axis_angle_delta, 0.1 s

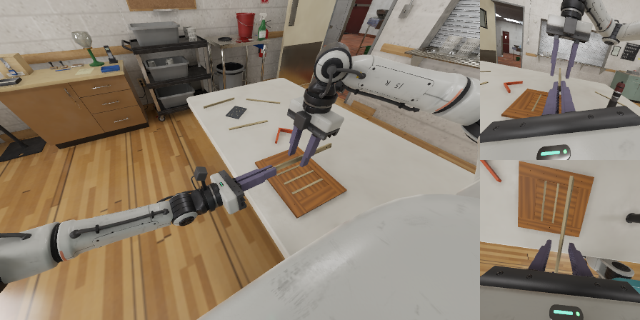R 370 -365 225, 0 0 -100, -100 0 0, 44. L 368 -260 215, 0 -100 0, -94 0 33, 6. Base. Head -28 46. Camera 141 -38 578, 61 -33 -72, -47 -88 0

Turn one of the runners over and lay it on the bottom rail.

right position: 0.0 0.0 0.0; rotation: -0.06 -0.10 -0.99 0.2
left position: 0.1 0.1 0.1; rotation: 0.00 -1.00 -0.01 24.6; gripper: 0.0
base: 0.0 0.0 0.0
